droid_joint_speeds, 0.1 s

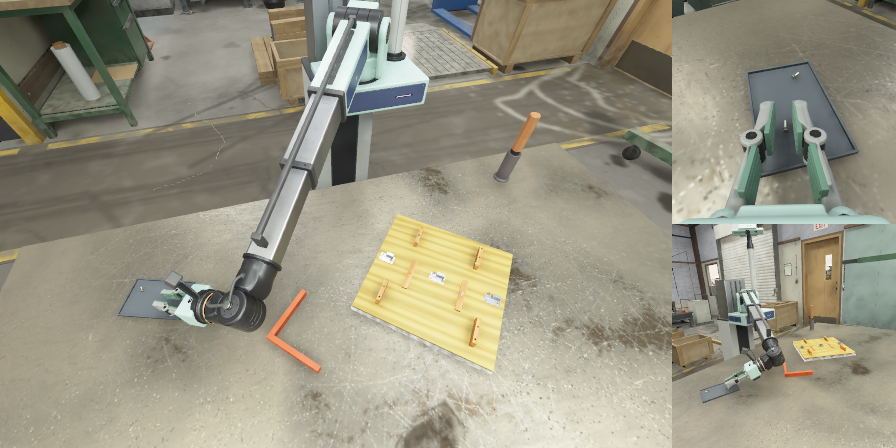R joints 33 75 198 198 -71 -84 -76, 634 -631 35, -49 -80 -34, -85 53 0, 16. Torso joints 605. Base. Camera 1029 -334 670, -61 16 -77, 26 96 -1

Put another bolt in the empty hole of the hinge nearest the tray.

[0.00, -0.02, 0.003, 0.003, 0.00, 0.01, 0.02, 0.89, 0.000, 0.000, 0.000, 0.00]
